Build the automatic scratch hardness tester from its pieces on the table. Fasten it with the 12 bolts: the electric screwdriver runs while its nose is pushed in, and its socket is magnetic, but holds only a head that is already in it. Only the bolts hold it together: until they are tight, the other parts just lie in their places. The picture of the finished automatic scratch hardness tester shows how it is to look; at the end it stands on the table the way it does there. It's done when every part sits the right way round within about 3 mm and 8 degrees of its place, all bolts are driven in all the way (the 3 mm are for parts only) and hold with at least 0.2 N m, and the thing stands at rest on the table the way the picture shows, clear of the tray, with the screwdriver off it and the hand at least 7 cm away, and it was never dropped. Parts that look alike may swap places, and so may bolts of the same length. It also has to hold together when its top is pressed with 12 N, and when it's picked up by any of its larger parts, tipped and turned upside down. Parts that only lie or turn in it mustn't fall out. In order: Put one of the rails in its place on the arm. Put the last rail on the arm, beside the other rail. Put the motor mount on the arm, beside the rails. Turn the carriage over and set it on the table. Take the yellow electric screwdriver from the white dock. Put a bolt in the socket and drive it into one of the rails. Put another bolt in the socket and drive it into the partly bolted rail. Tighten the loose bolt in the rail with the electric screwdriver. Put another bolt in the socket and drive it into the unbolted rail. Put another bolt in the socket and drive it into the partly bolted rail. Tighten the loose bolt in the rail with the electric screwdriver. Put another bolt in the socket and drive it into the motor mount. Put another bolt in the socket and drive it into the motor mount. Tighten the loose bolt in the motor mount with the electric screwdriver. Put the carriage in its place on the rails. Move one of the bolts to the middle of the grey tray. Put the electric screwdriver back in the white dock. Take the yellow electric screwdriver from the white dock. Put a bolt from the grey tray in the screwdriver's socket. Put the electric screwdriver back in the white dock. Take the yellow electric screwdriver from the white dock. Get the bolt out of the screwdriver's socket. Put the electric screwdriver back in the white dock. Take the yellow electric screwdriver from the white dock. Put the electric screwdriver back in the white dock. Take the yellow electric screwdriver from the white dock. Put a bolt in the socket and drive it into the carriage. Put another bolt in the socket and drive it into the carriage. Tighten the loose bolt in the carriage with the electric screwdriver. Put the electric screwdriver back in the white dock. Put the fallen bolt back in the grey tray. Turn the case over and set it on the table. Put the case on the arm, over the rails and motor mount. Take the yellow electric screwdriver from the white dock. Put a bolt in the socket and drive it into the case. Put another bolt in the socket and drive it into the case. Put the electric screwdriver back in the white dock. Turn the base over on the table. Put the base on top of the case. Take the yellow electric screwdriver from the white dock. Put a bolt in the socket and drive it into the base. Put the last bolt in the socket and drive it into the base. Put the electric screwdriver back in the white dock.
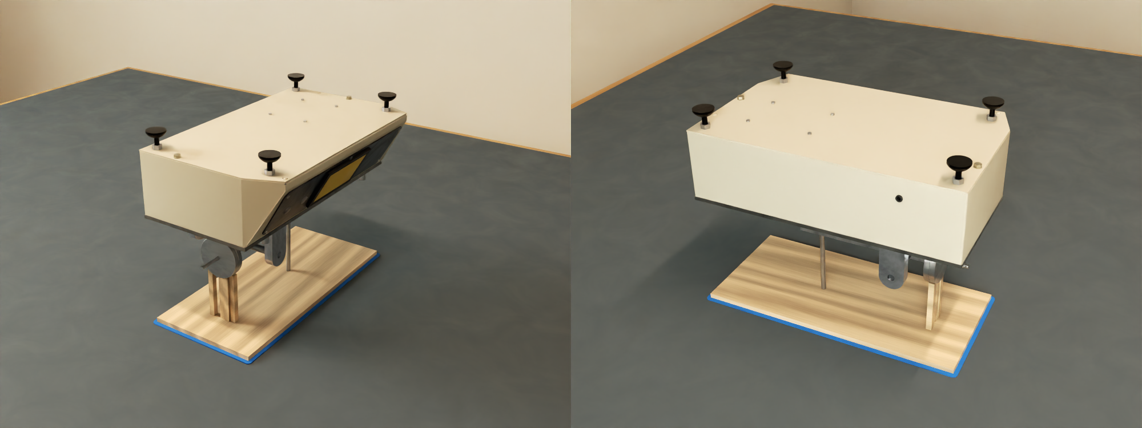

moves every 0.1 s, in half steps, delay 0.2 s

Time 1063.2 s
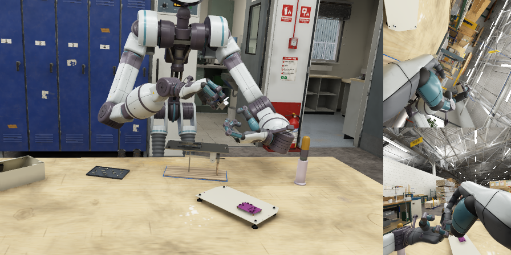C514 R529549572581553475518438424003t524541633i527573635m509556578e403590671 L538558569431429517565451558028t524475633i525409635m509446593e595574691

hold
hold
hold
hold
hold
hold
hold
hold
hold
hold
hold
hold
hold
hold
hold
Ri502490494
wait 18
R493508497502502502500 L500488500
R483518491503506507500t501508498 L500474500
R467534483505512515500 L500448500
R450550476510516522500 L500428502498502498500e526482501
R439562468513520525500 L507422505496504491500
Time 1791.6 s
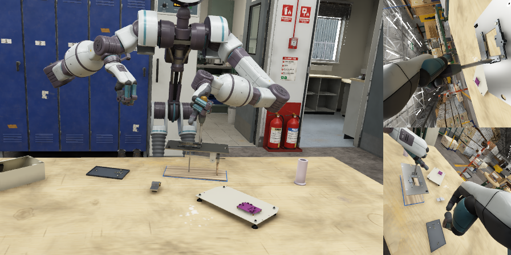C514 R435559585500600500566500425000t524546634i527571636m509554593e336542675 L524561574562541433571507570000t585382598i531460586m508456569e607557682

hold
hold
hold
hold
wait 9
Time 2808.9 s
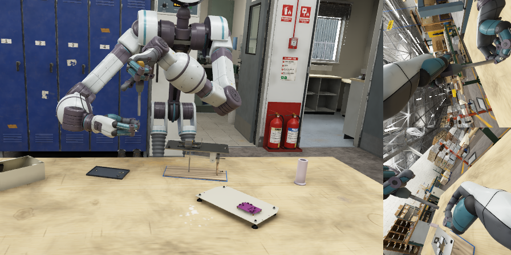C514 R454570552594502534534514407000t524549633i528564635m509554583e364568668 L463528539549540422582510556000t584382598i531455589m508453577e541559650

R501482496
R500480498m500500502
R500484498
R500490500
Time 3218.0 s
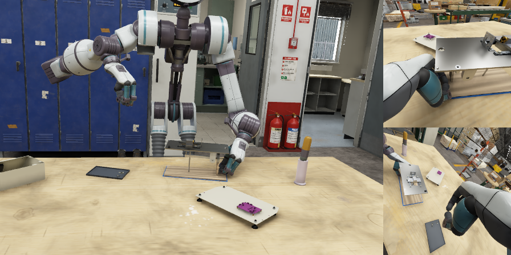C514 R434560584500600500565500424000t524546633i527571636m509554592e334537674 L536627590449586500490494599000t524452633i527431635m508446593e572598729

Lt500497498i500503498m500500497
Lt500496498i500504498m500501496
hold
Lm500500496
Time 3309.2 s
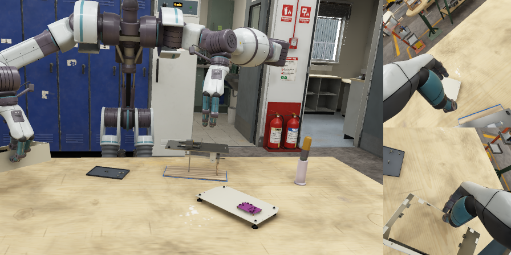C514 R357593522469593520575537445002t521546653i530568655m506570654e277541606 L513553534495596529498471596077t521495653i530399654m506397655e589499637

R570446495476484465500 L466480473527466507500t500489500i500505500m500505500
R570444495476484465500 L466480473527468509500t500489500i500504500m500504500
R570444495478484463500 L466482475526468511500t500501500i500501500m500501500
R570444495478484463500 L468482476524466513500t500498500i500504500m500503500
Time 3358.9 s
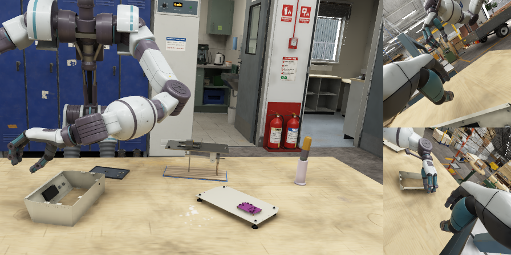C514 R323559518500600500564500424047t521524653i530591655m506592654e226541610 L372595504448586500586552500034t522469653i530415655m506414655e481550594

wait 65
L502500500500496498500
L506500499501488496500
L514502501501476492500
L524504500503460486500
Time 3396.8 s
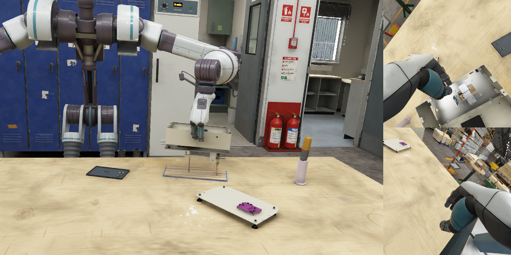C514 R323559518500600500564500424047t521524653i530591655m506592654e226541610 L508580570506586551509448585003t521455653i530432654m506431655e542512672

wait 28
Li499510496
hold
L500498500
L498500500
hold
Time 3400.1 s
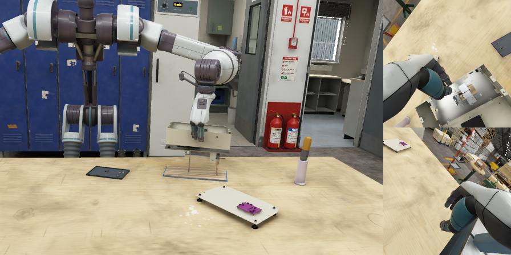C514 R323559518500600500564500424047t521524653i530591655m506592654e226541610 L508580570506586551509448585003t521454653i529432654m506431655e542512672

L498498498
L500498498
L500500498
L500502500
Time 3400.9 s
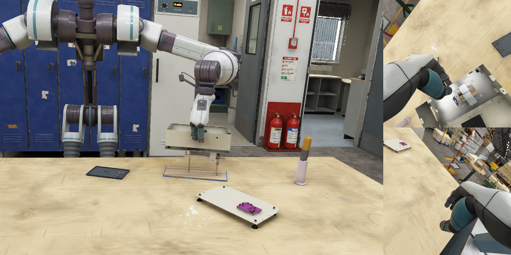C514 R323559518500600500564500424047t521524653i530591655m506592654e226541610 L508581570506586551509448585002t522454653i529432654m506431654e542513672

L500502498t500481493
hold
L500500500
hold
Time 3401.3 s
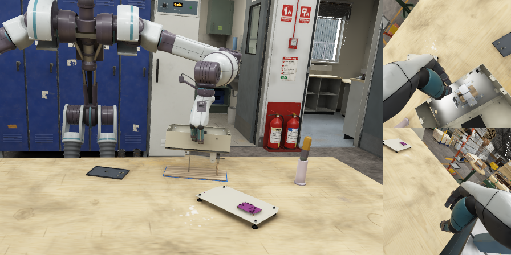C514 R323559518500600500564500424047t521524653i530591655m506592654e226541610 L508583569506586552509448585002t521454653i529432654m506431654e541514672

hold
hold
hold
hold
hold
hold
hold
hold
hold
Lm500507497
hold
hold
L500498500
hold
hold
hold
hold
hold
hold
hold
hold
hold
hold
hold
hold
hold
hold
Li500511496
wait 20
L498498502
L496498501
L496498501502502500500
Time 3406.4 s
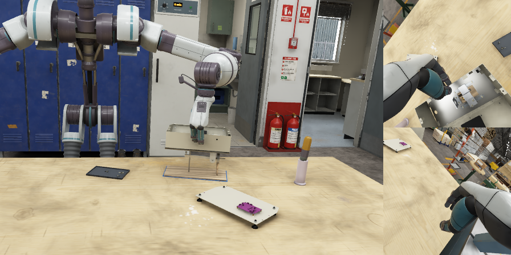C514 R323559518500600500564500424047t521524653i530591655m506592654e226541610 L508583569506585552509448585002t521454653i529432654m505431654e541514672

hold
hold
L498498500
hold
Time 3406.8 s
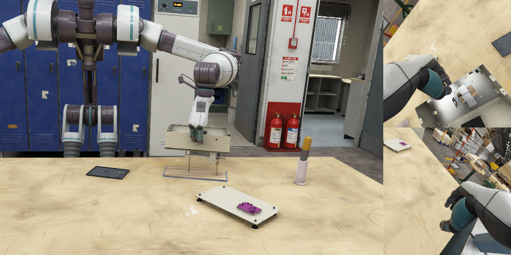C514 R323559518500600500564500424047t521524653i530591655m506592654e226541610 L508583570506586551510448585002t521454653i529432654m505431654e541514672

hold
hold
hold
hold
hold
hold
hold
hold
hold
hold
hold
hold
hold
hold
hold
hold
hold
hold
hold
hold
Lt500482494
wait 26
L500496498
L502496498
L502498500
hold
L502498502
hold
L499498504
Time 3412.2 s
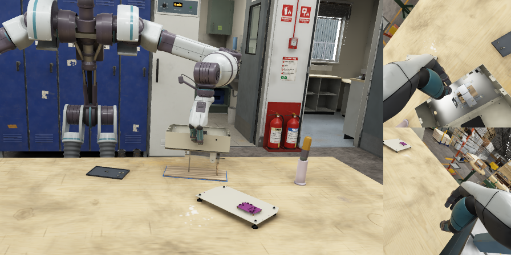C514 R323559518500600500564500423047t521524653i530591655m506592654e226541610 L508583570506586551510449585002t521454653i529432654m505431654e541514672

L498498502
L498498500
L498498498
L498498498
L500498498
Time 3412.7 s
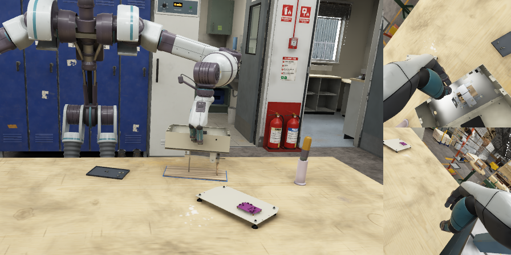C514 R323559518500600500564500424047t521524653i530591655m506592654e226541610 L508583570506586551510449585002t521454653i529432654m505431654e541514672

L502498498
hold
L500498500
Lm501506498
L500500500
L500502500
L498502498m500507497
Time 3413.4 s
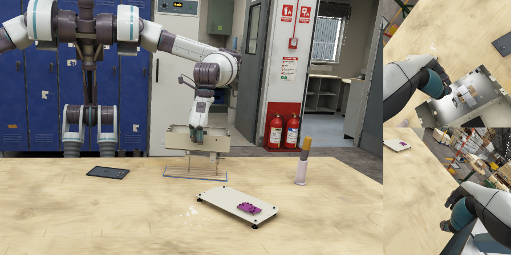C514 R323559518500600500564500424047t521524653i530591655m506592654e226541610 L508583570506586551510448585002t521454653i529432654m506431655e541514672

L498502498
hold
hold
L500504500500500500500t500487495i500508497m501505498
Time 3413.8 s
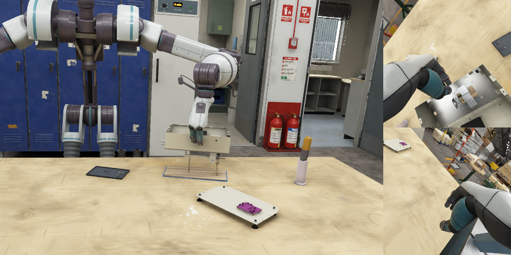C514 R323559518500600500564500424047t521524653i530591655m506592654e226541610 L508584569506586551510448585001t521453653i529432654m505432655e541514672

Lt500495498i500503499m500502499
Lt500499500i500499500m500499500
Lt500503501
Lt500503501i500496501m500497501
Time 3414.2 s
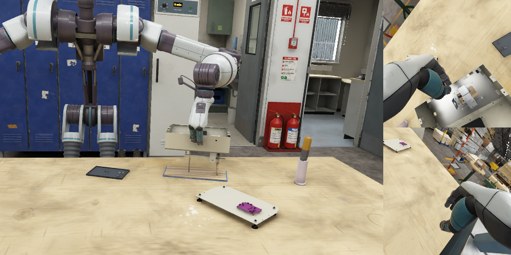C514 R323559518500600500564500424047t521524653i530591655m506592654e226541610 L508584569506586550510449586000t520452652i529435653m506433654e541514672

Lt500503500i500497500
Lt500504500i500496500m500496500
Lt501505500i500494500m500494500
hold
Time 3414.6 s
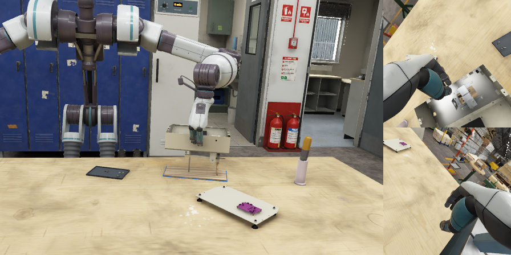C514 R323559518500600500564500424047t521524653i530591655m506592654e226541610 L508585569506586551510449585004t520455653i529431654m506430655e541515672

Lt501502500i501497500
hold
hold
hold
hold
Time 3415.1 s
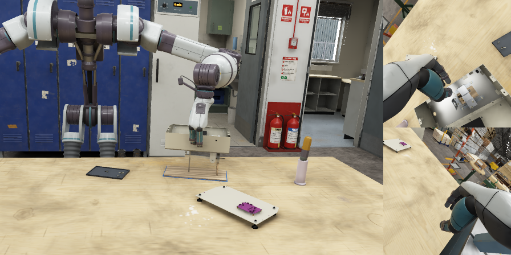C514 R323559518500600500564500424047t521524653i530591655m506592654e226541610 L508584569506586551510448585014t521459653i530425654m505425655e541515672

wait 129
Lt500503501i500496501m500497500
Lt500507501i500493501m500493500
Lt500510500i500490500m500491500
hold
hold
hold
hold
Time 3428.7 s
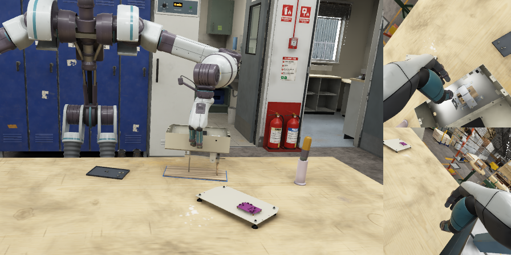C514 R323559518500600500564500424047t521524653i530591655m506592654e226541610 L508584569506586551510448585031t521468653i530416654m505416655e541515672

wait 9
L500496500
L500490500
L500478500
L502462500
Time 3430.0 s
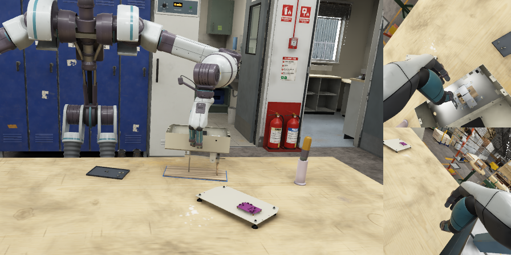C514 R323559518500600500564500424047t521524653i530591655m506592654e226541610 L508584569506586551510448585034t521469653i530415654m505415655e541515672

L502448500
L500438502
L500442502
L500454500e503484496
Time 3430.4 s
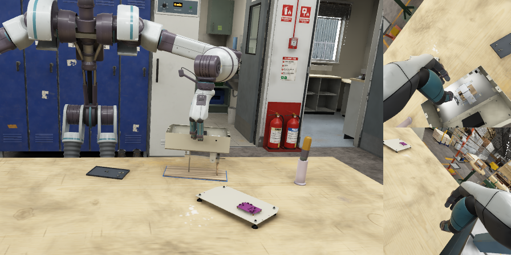C514 R323559518500600500564500424047t521524653i530591655m506592654e226541610 L508575569506586551510449585034t521469653i530415654m505415655e542512672

L498472498
hold
hold
hold
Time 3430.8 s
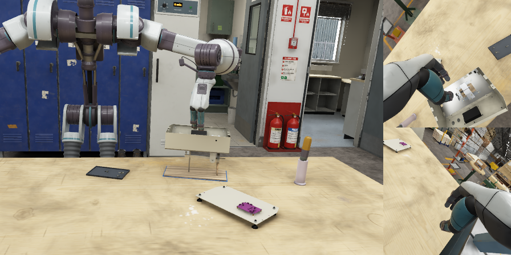C514 R323559518500600500564500424047t521524653i530591655m506592654e226541610 L508567569506586551510449585034t521469653i530415654m505415655e542509672

hold
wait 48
L498500500
L489496494496502499500
L476494486490506500500
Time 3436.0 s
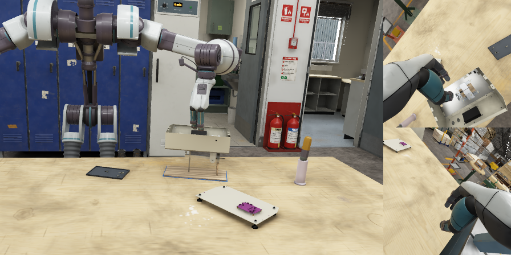C514 R323559518500600500564500424047t521524653i530591655m506592654e226541610 L508567569506586551510448585034t521469653i530415654m505415655e542509671

L454488473481508503500
L438486462475510506500
L427484456470512507500
L425486454468514506500
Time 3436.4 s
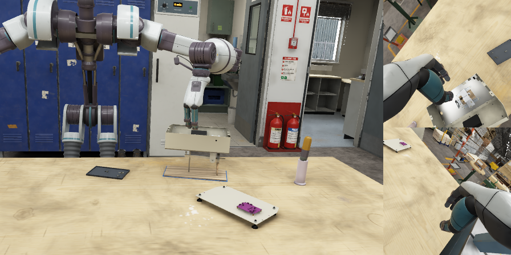C514 R323559518500600500564500424047t521524653i530591655m506592654e226541610 L500565565507590542514457589034t521469653i530415654m505415655e542510671

L423484452466514508500
L423484452466514510500
L427484454468514510500e496518489
L435488458472512509500
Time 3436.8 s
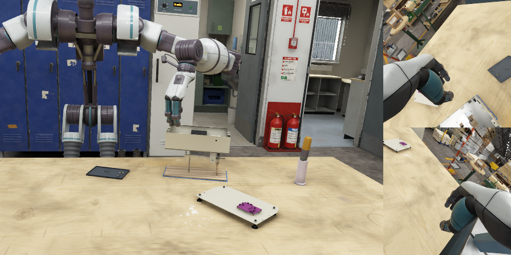C514 R323559518500600500564500424047t521524653i530591655m506592654e226541610 L484562554506598520525479595034t521469653i530415654m505415655e541514668

L451492467478508508500
L468494476485506505500
L486498489
hold
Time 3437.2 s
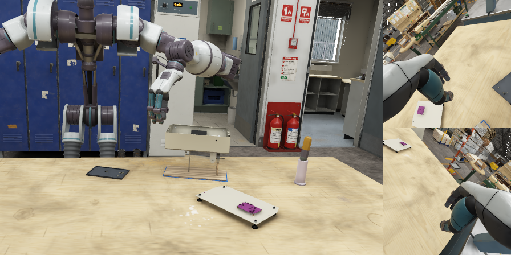C514 R323559518500600500564500424047t521524653i530591655m506592654e226541610 L472560545501600502533497594034t521469653i530415654m505415655e540519665

L502500500498500502500
hold
hold
hold
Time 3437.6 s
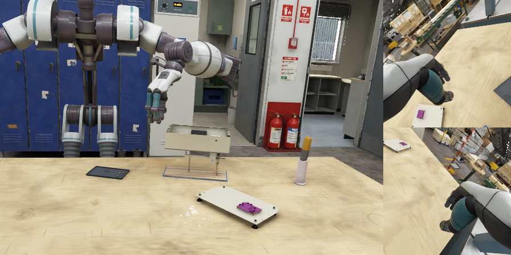C514 R323559518500600500564500424047t521524653i530591655m506592654e226541610 L471560544500600500534500594034t521469653i530415654m505415655e539520665

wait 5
B498501500
B492504500
B483508500
L501498506500500500500 B474513500
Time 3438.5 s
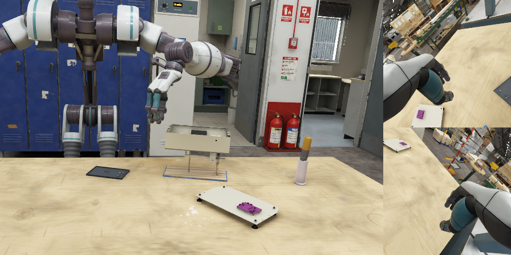C514 R323560518500600500564500424047t521524653i530591655m506592654e226541610 L471560544500600500534500594034t521469653i530415654m505415655e540520666

B465517500
B457521500
B450525500
B444528499
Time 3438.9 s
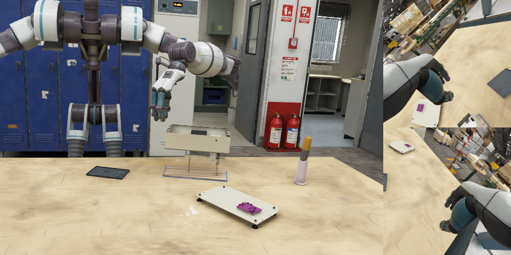C514 R327560531500600500564500424047t521524653i530591655m506592654e229541621 L475560557500600500534500594034t521469653i530415654m505415655e543520676

B441529499
B439530500
B438530500
B438530500
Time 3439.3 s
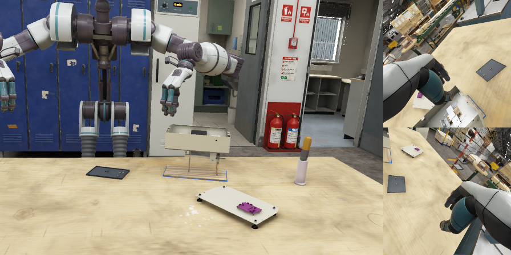C514 R334559557500600500564500423047t521524653i530591655m506592654e236541646 L482560583500600500534500594034t521469653i530415654m505415655e550520700

B440529499
B443528500
B448526500
B455522500
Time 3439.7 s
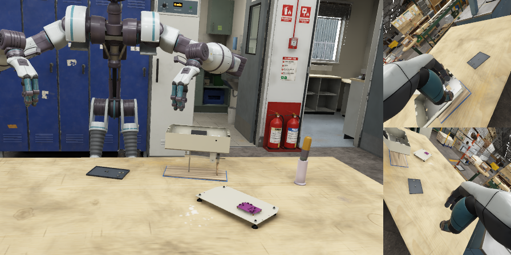C514 R342559585500600500564500423047t521524653i530591655m506592654e244541674 L490560611500600500534500594034t521469653i530415654m505415655e558520728

B463518499
B471514500
B479510500
B489506500
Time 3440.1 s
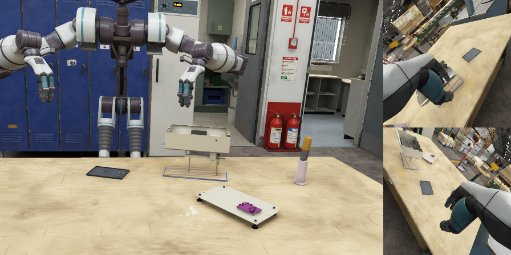C514 R348559605500600499564499423047t521524653i530591655m506592654e250541695 L495559631500600499534501594034t521469653i530415654m505415655e564520749

hold
hold
hold
hold
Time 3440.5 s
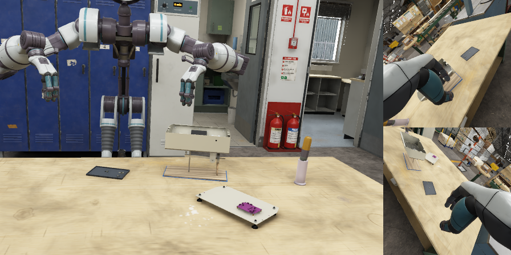C514 R349559609500600499564499423047t521524653i530591655m506592654e252541701 L497560635500600499534500594034t521469653i530415654m505415655e566520756

hold
hold
hold
hold
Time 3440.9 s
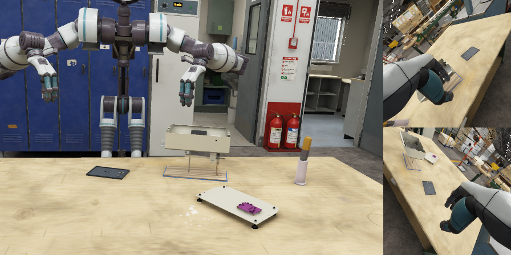C514 R349559609500600500564500423047t521524653i530591655m506592654e252541701 L496560634500600500534500594034t521469653i530415654m505415655e565520755

hold
hold
hold
hold
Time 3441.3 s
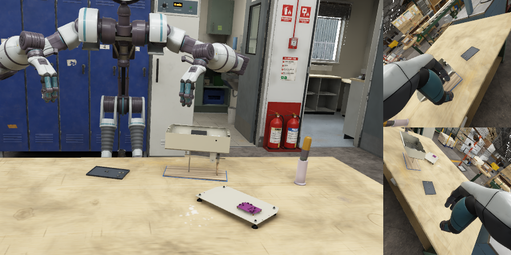C514 R349560608500600500564500423047t521524653i530591655m506592654e252541701 L496560634500600500534500594034t521469653i530415654m505415655e565520755

hold
hold
hold
hold
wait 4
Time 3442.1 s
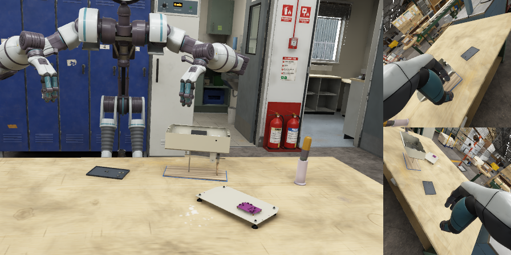C514 R349559609500600500564500423047t521524653i530591655m506592654e252541701 L496560634500600500534500594034t521469653i530415654m505415655e565520755

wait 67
Lt502500500
Lt522490500i501496498m500498499
Lt552468489i501493490m501491496
Lt563444470i502489482m501490490
Lt544429451i502488480m501482488
Lt513440454i502490486m501488491
Lt496464471m500492494
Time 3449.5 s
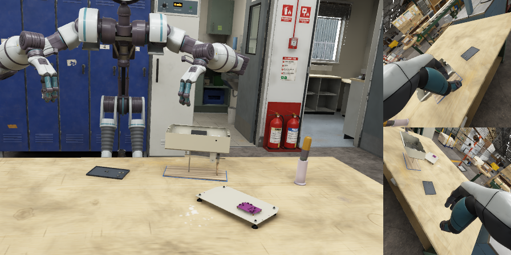C514 R349559609500600500564500423047t521524653i530591655m506592654e252541701 L496560635500600500534500594013t570443645i531410644m506409650e565520755

Lt494487490i501497497m500496495
Lt496496497
Lt498498500
Lt499498499
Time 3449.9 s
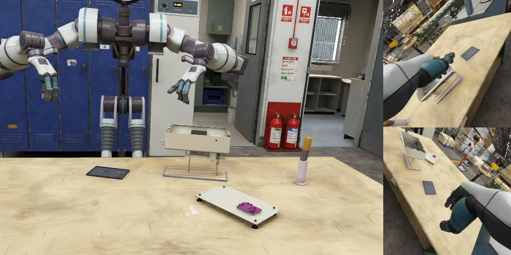C514 R349559609500600500564500423047t521524653i530591655m506592654e252541701 L496560634500600500534500594000t585384600i533400630m507397639e565520755

hold
hold
hold
hold
L502500498
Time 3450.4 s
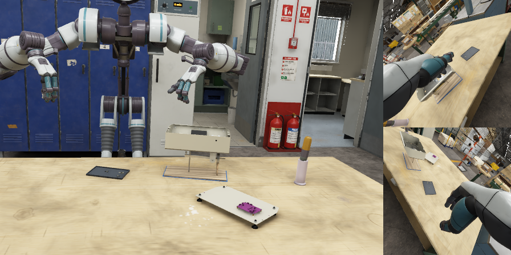C514 R349559609500600500564500423047t521524653i530591655m506592654e252541701 L496560634500600500534500594000t584382599i533399629m507395637e565520755

L513502494499498496500
L529504487497496491500
L549506474494494487500
L568508461491492480500
L583510456490492476500
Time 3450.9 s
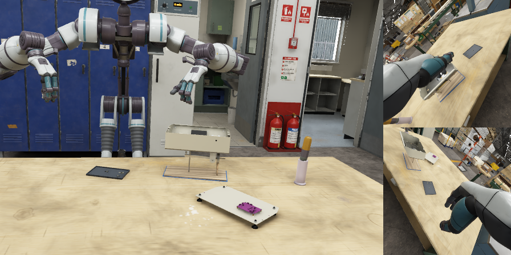C514 R349559609500600500564500423047t521524653i530591655m506592654e252541701 L501560632504600499532500595000t584382599i533399629m507395637e565520755

L589510455490490474500
L594508454490490474500
L594506452491490472500
L592506451491490472500
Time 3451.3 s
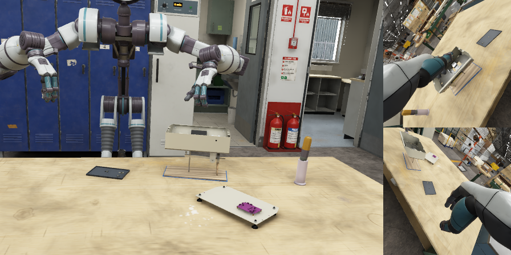C514 R349559609500600500564500423047t521524653i530591655m506592654e252541701 L519562623521598493526501597000t584382599i533399629m507395637e565520754

L590506453491490472500
L592506453491490470500
L592504451491490470500
L590506451493490470500
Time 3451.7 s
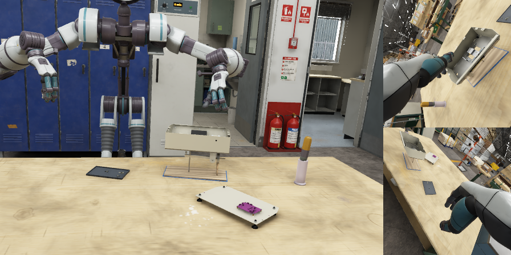C514 R349559609500600500564500423047t521524653i530591655m506592654e252541701 L540563613539591490519503598000t584382599i533399629m507395637e564522751

L590510453493490470500e489514470
L590514453493490470500
L592512451493490470500
L592512449495490471500
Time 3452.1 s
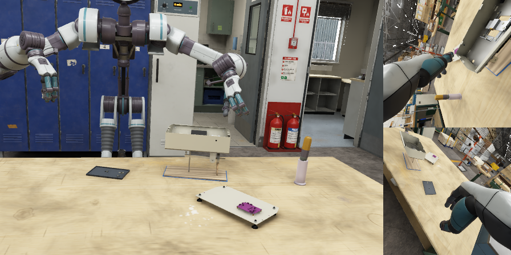C514 R349559609500600500564500423047t521524653i530591655m506592654e252541701 L560565603558581490512504599000t584382599i533399629m507395637e562526745

L592512449495490471500
L590508449495492471500
L590510451497492469500
L590510451497490469500e475514449
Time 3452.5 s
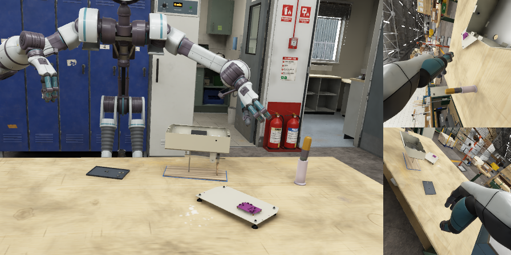C514 R349559609500600500564500423047t521524653i530591655m506592654e252541701 L580567592573568493505505600000t584382599i533399629m507395637e558530736

L590514453497490471500
L592514451497492471500
L590522451499492471500
L577536455499494473500
